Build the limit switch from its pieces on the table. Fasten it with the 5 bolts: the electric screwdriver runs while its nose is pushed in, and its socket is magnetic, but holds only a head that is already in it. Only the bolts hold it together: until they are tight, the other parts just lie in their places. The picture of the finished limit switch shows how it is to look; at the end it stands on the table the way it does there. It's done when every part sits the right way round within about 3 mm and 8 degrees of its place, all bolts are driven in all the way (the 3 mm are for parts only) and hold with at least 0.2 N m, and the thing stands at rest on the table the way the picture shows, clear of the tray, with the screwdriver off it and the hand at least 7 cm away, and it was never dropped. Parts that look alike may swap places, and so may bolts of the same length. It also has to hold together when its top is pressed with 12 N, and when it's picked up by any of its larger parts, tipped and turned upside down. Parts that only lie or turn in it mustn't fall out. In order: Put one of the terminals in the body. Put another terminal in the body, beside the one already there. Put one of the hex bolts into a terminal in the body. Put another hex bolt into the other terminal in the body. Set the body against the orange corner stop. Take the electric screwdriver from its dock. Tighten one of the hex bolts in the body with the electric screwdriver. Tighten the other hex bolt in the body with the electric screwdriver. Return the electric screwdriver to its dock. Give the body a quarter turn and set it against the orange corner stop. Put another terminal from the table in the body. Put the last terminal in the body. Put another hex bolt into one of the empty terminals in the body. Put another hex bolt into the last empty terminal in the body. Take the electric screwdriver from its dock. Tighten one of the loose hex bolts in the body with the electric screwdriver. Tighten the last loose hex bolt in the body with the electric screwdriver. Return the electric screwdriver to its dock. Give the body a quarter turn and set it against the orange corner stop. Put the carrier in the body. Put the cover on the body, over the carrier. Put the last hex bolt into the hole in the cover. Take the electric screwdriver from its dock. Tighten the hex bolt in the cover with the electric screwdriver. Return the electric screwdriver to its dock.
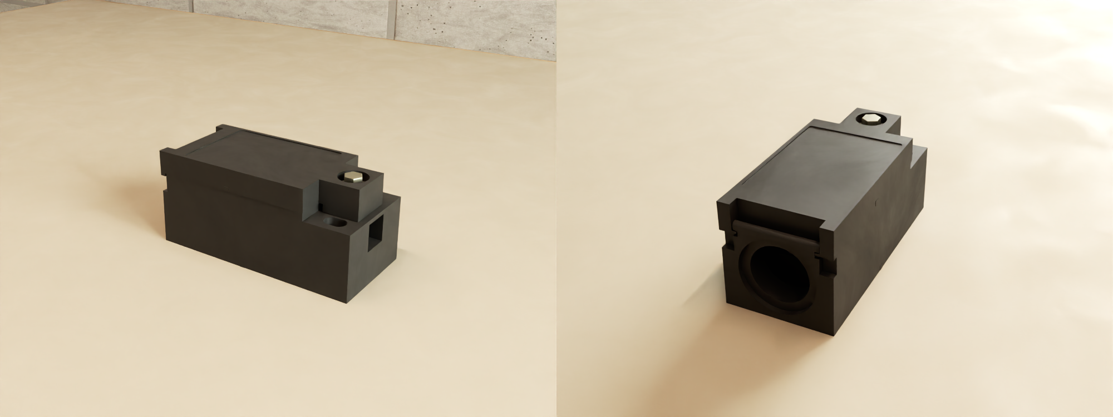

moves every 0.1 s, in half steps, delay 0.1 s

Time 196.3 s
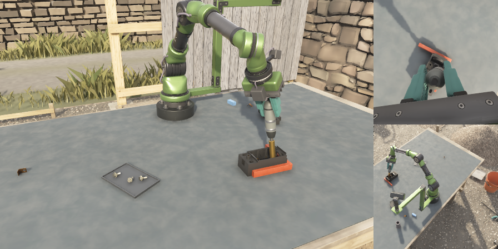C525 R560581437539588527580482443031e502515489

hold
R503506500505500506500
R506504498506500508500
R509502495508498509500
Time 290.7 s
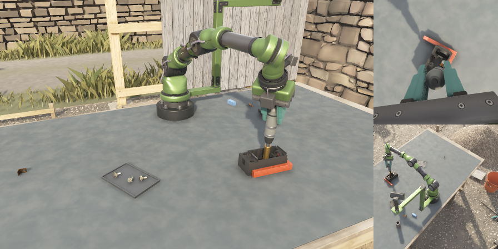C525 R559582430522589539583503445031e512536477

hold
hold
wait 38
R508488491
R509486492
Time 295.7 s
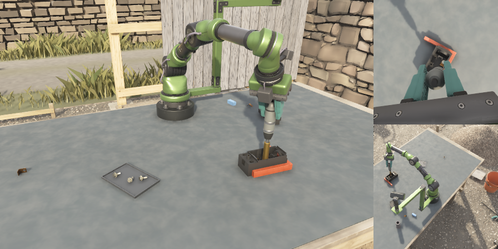C525 R558579431525590537584499445031e509530479

R504450523
R510442546
R518448571
R523462590
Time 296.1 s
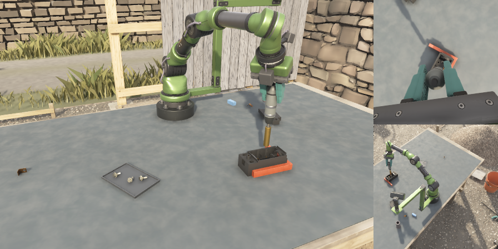C525 R560568438525590537584500445031e509524483

R525472602
R525476604
R527476603
R531478602
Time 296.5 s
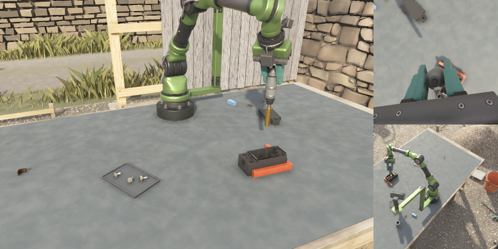C525 R565562460525590537584499445031e506508499

R531480602
R529482603
R529486603
R529490603
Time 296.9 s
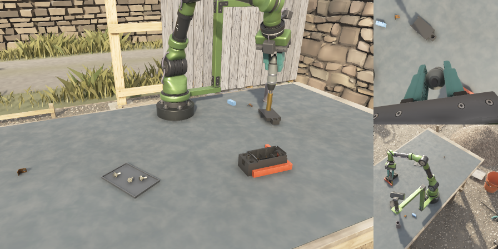C525 R572558482525590537584500445031e503499514

R529490603
R531486605
R531486605
R528488605
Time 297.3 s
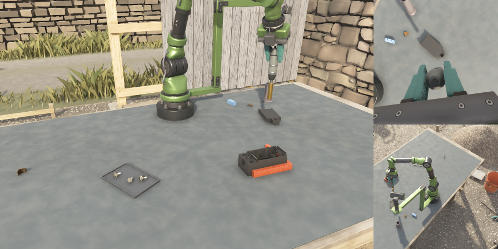C525 R578556505525590537584500445031e500495525

R527490603
R528492602
R528492602
R529492603
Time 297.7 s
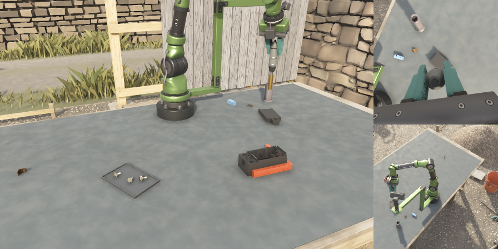C525 R584554527525590537584500445031e498494533

R529494603
R529494603
R528496605
R528498605
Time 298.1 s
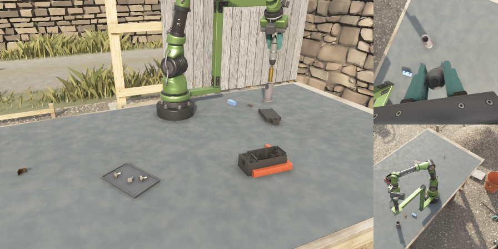C525 R591553550525590537584500445031e499494536

R527502603
R527508600
R526518587
R523528567
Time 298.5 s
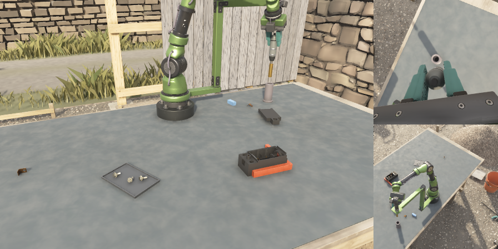C525 R596555572524590537584500445031e505495537

R513532541
R506534516
R503524503
hold
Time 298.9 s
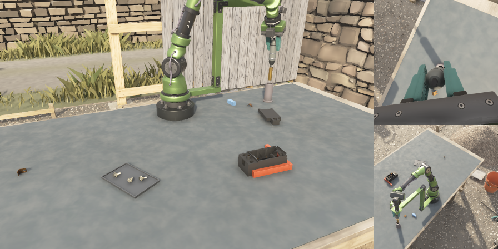C525 R599562580525589537584500445031e511497537

hold
hold
hold
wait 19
R500504500
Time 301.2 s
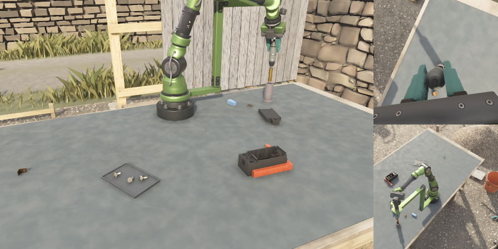C525 R599562580525589537584500445031e511497537

R500518500
R500534500
R502548499
R502554499
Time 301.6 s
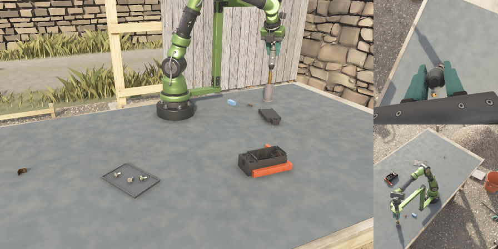C525 R599568580525589537584500445031e512497537

R502556499
R502554499
R500550500
R500544500
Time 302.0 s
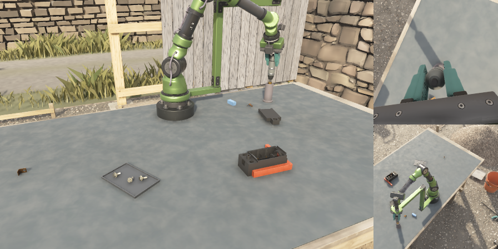C525 R600580580525589537584500445031e517499536

R500532500
R501520502500500500520
R500508500
R502502499500500500500
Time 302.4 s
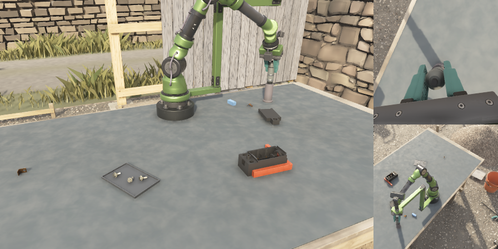C525 R600586580524590537584500445031e520501535

hold
hold
hold
hold
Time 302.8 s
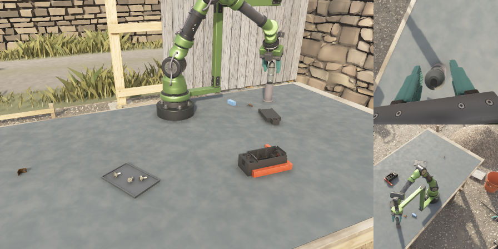C525 R600586580524590537584500445051e520501535

hold
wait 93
R500496500
R498482501
R498466501
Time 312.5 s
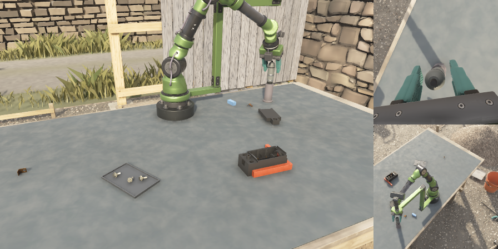C525 R600586580524590537584500445051e520501535

R499456498
R500452497
R500452500
R501452502
